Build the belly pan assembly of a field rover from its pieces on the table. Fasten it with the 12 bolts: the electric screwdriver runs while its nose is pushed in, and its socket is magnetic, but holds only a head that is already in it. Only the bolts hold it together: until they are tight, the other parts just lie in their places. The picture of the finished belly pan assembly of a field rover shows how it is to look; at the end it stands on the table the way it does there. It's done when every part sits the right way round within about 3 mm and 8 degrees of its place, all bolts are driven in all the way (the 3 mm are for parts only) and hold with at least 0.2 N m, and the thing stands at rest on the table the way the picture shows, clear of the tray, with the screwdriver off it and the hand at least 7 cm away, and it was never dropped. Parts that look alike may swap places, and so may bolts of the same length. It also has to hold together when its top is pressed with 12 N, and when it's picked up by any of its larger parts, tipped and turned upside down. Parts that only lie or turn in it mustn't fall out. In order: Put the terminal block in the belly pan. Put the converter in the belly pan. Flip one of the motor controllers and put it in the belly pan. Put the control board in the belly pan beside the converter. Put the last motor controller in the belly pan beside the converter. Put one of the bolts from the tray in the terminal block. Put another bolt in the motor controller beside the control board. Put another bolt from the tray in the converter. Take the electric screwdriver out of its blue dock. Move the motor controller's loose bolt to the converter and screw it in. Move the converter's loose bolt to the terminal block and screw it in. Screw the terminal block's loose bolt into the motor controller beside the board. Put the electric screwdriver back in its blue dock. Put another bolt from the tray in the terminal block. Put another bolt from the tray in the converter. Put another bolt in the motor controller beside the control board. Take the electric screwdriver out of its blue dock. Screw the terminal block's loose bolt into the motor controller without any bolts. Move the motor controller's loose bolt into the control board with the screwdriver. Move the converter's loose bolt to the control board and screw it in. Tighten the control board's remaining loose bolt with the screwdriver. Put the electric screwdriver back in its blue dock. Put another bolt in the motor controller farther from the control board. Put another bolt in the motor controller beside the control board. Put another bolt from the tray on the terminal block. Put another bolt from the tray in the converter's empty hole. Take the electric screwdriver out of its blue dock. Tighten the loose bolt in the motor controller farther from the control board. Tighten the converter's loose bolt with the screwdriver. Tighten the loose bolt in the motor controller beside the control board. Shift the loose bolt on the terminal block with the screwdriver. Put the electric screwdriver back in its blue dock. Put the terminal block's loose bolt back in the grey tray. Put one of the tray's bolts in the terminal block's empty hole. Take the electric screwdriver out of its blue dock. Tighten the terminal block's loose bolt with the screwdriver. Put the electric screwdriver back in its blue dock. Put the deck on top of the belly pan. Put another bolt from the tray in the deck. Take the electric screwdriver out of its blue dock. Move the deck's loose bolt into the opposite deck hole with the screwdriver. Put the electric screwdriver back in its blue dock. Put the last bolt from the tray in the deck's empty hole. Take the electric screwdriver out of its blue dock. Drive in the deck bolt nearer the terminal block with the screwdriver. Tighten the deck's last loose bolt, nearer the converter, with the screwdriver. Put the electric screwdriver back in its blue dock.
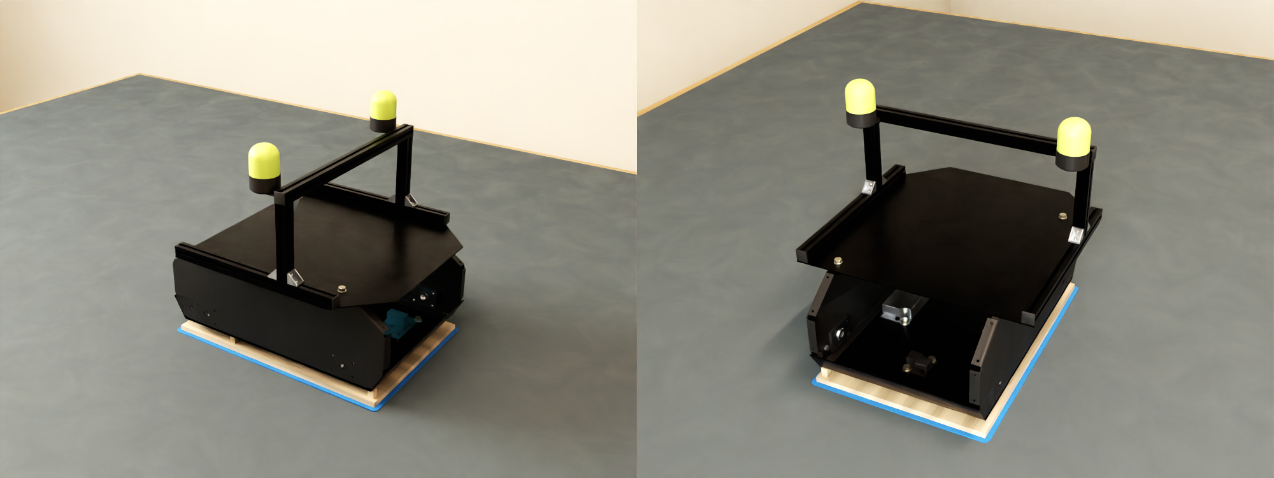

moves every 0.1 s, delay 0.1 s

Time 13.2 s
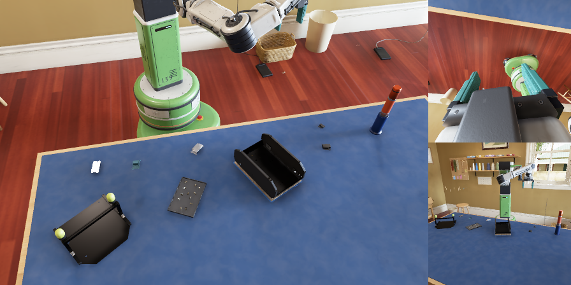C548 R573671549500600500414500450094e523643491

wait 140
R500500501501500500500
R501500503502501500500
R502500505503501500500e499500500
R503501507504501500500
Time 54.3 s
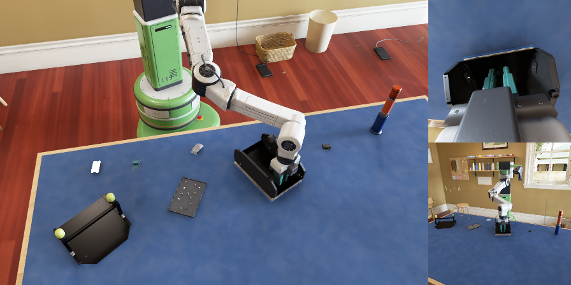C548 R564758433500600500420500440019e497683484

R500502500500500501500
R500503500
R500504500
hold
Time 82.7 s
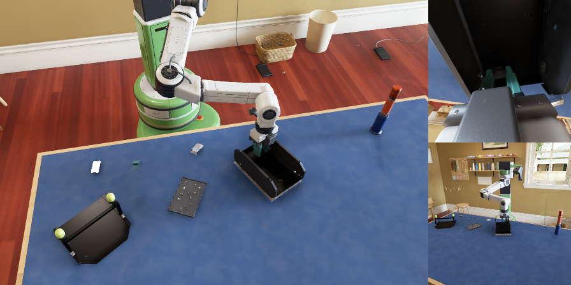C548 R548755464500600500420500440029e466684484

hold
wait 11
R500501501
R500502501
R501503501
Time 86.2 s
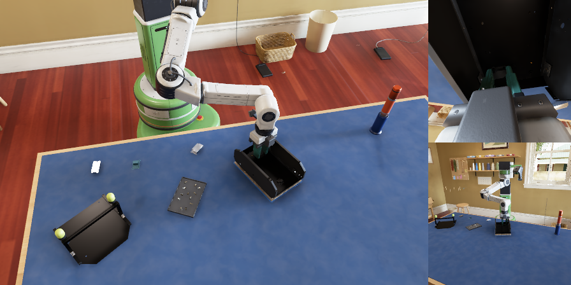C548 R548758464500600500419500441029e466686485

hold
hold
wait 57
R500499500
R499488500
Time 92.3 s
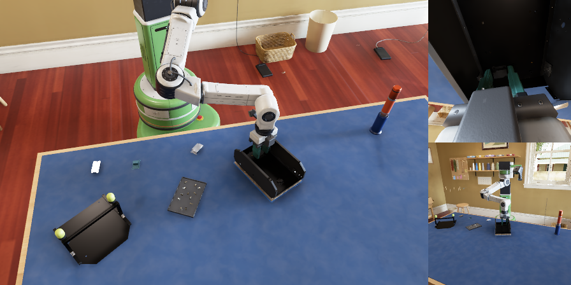C548 R549758465500600500420500441036e466686485

R498474499
R497459498e495477495
R495451498
R484455497500501501500
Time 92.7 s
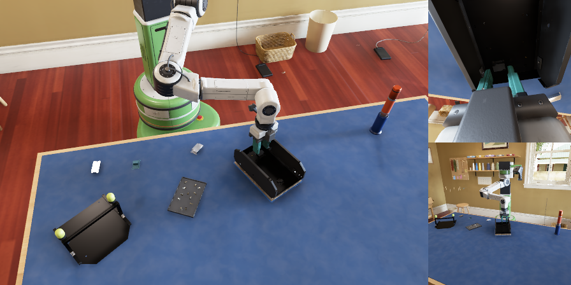C548 R548748464500600500419500441036e464681484

R469467496501502501500
R456481494501503500500e461487508
R449492493500504500519
R446499493500504500500
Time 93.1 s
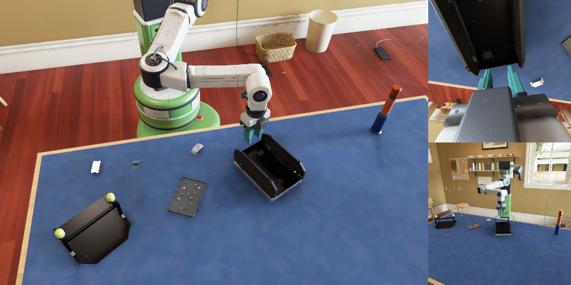C548 R533733462500600500418500443036e448673486

R445500494500504500500e455498521
R445501494500504500500
R445500493500504501500
R446500493501504501500
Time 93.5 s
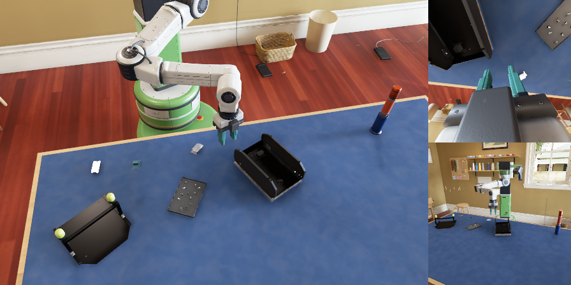C548 R513733459501600500415500448043e433672493

R446500492501504500500e466495525
R446500493500504500500
R445500494500504500500
R446500494500503500500
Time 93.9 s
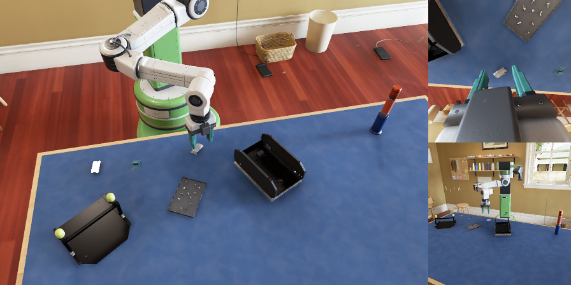C548 R486734456500600500411500454055e415671508

R445500494500504501500e476495526
R446501494500504501500
R446501494500504500500
R447501493500504500500e484496522
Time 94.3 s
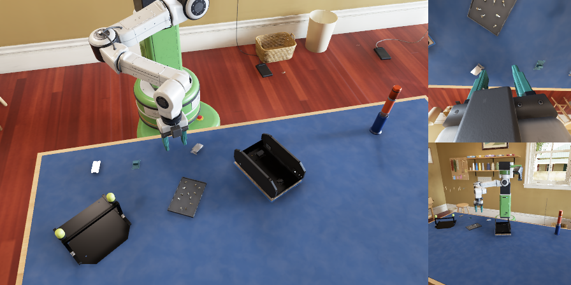C548 R466734453500600500409500458055e407670516

R448500493500504501500
R447500493500504501500
R446499494500504500500
R445499494500504500500e491496516
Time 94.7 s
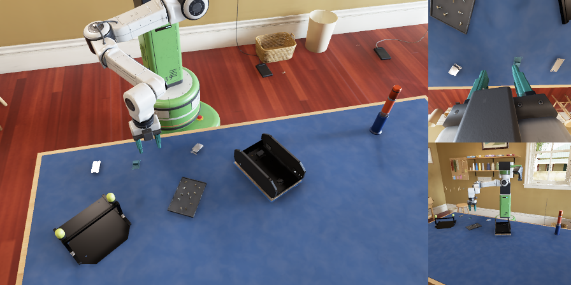C548 R440734450500600501407500464055e400669527

R445500494500504500500
R446500494500504501500
R446501494500504501500e497497506
R446499493499504500500
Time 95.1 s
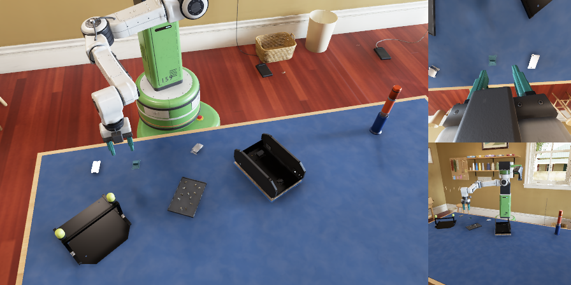C548 R420734447501600501405501469055e398668530

R447498493499504500500
R456500495500503501500
R466501496500502501500
R480501498e501497497
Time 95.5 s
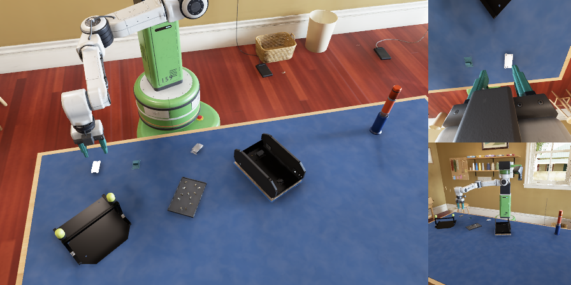C548 R398734445501600501403501474055e398668530

R492500499500501500500
hold
hold
hold
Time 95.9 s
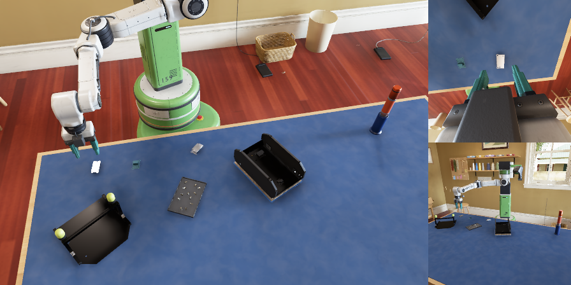C548 R393734444501600501403501476055e399667529

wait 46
R500499500500500500486
R500502502495501500500
R499506504487502499500
R498509507480504498500
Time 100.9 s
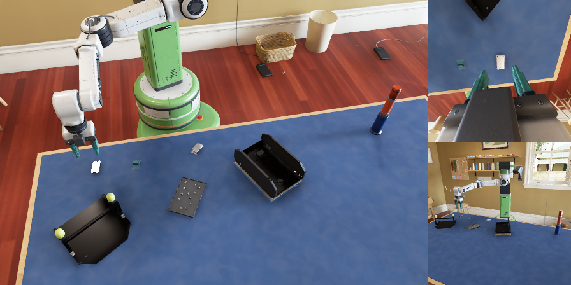C548 R393735444500600495403499477050e398668531

R498510508475505497500
R499512509472505497500
R499512510471505496500e500545565
R499512511471505495500
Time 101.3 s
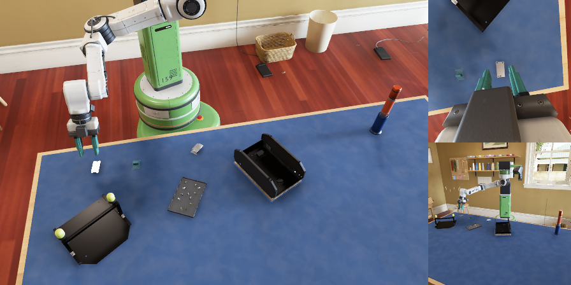C548 R392740448503591459401496484041e392681554

R499512511472504495500
R500516506474503495500
R500522500477503496500
R500524494484502497500
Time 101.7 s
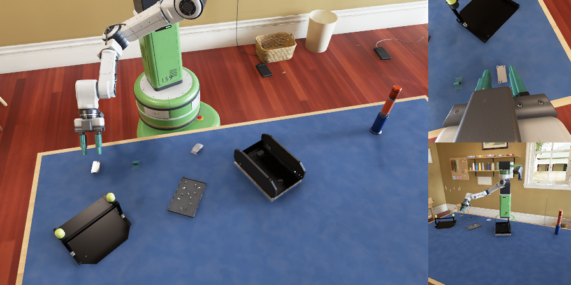C548 R391746451506568427400499491041e399703577

R500521490
R500514492
hold
R500501500
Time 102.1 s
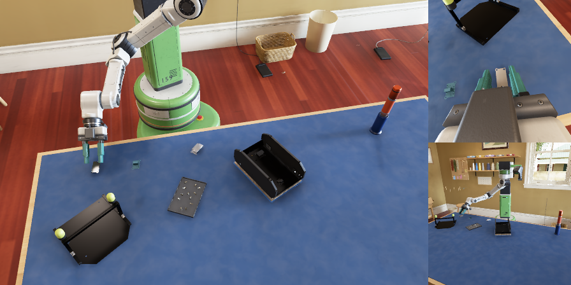C548 R392754448506560421400500493041e406713579

hold
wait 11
R500503498500501500500
R500509494
R501513494
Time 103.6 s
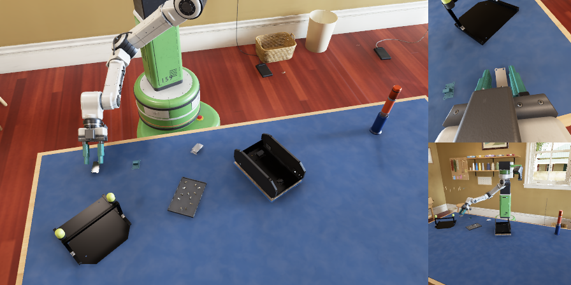C548 R392755447505561421400500493041e406714578

R500513497e502503496
R500509499
hold
hold
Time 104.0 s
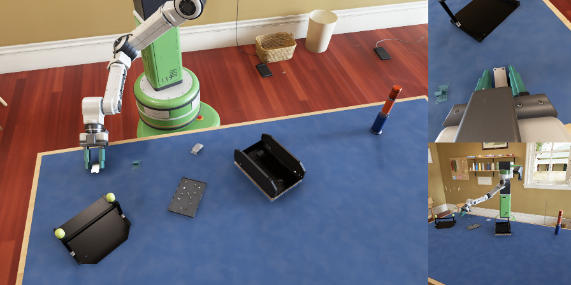C548 R392759446505561421400500493041e407715576

R500500501500500500460
hold
R500500500
hold
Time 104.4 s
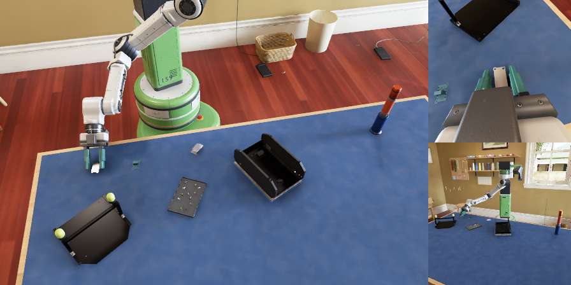C548 R392760446505561421400500493039e407715576

hold
hold
hold
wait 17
R500494500
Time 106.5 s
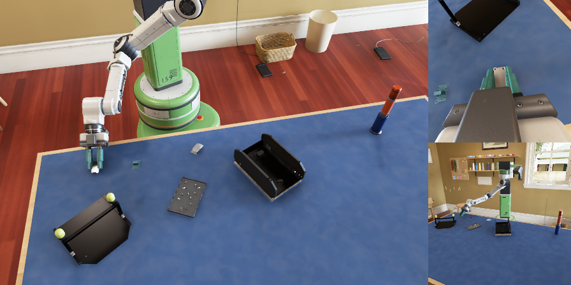C548 R392760446505561421400500493026e407715576

R500480501500500501500
R498471502503500506500
R497474502510498515500
R497481502516496522500e480472485
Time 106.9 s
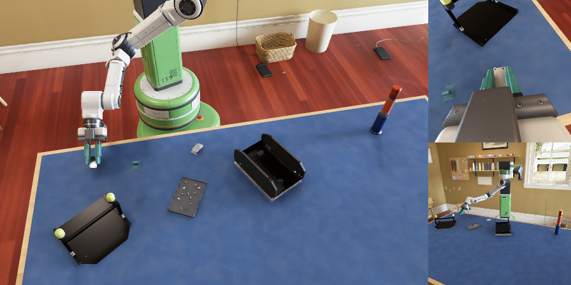C548 R391751446501564423400494493026e406713577

R497489502519495525500
R497495502520495525500
R497498502521495524500
R497498502522494523500
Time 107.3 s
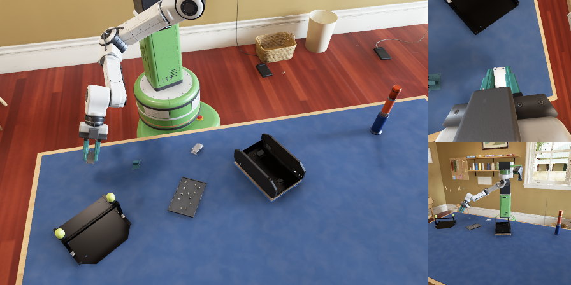C548 R390747447480579442410463479026e398701568

R498498501523493522500e491465460
R498499500523493521500
R498500500524494521500
R499500500525494520500
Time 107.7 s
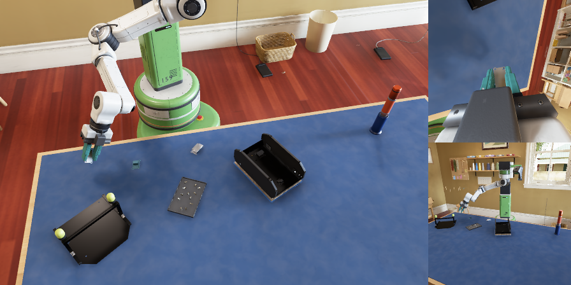C548 R389747448455584471431446452026e395685547

R499500500525494519500e511477452
R499502501526494518500
R499502500527494517500
R499503500528495516500
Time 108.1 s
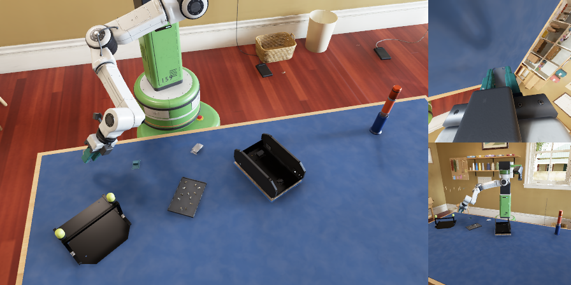C548 R388748448434575496451453427026e401677527

R499503500528496515500
R499504501528496515500
R498505501528497514500e534505461
R498508501527498512500
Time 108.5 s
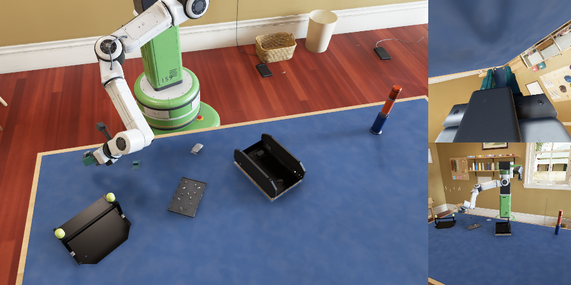C548 R387749448420558517463475411026e410677514

R498511500525499510500
R499516501519499508500
R500519500510499505500
R499519500
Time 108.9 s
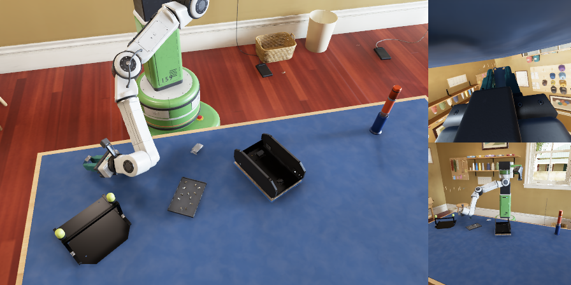C548 R387755448413537532466500406026e428687501

R499514500
R500508500
hold
hold
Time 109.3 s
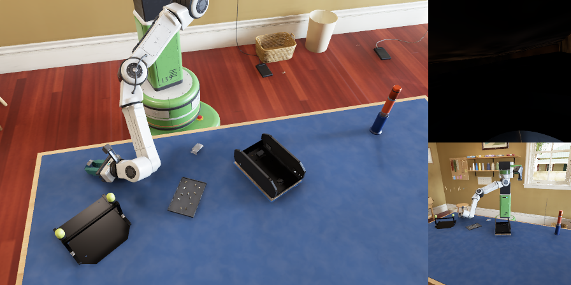C548 R386760448413537531466500406026e431690501

hold
hold
hold
R500500500500500500517
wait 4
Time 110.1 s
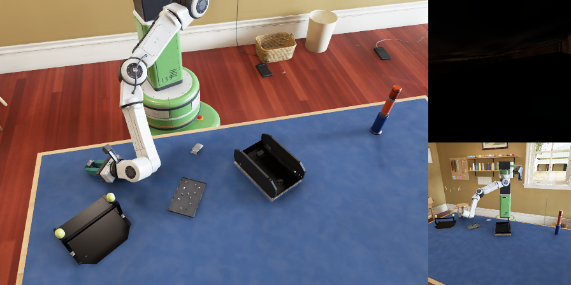C548 R386760448413537531466500406026e431690501

hold
hold
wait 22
R500499500
R500490500498501499500
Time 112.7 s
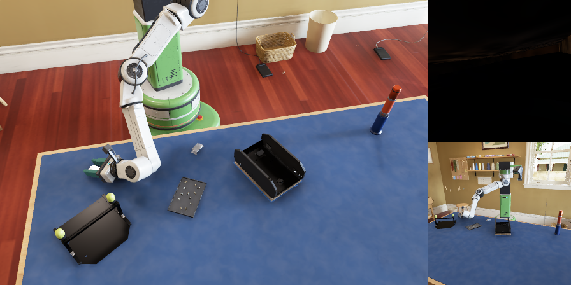C548 R386760448413537531466500406043e431690501

R501479500494503497500
R501479501486506495500
R502488500478509492512e474481514
R503494500475512490500
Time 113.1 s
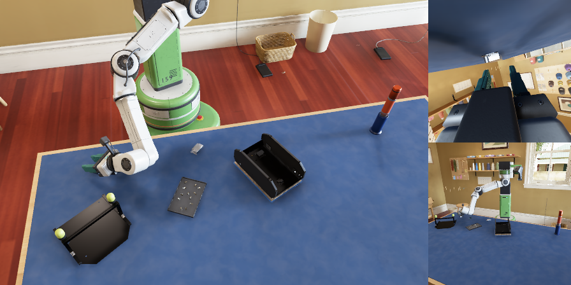C548 R387753448417547530460489409043e424685503

R503495500475514489500
R502496500476516489500
R502497500477517488500
R503498500478518488500e482499521
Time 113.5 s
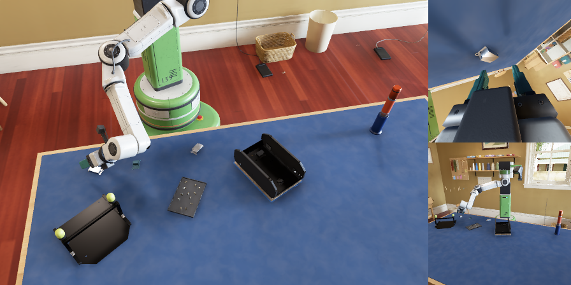C548 R388751448433569525439466429055e414680511

R503497500479519488500
R503496500481519487500
R502497500482520487500
R502498500483522486500
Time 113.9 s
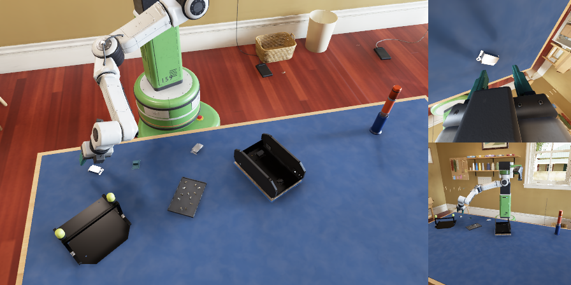C548 R389750448453587517416463461055e407681520

R502498500485522485500
R502497500486523485500e493507516
R503498500488523485500
R503501500489523485500
